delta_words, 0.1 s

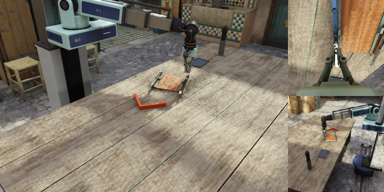R 242 529 1220, 0 100 0, -94 0 33, 5. Base. Camera 610, 0 50 87, 100 0 0

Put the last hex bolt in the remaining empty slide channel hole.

R down 2 tipaway 0 close 3 B500500500
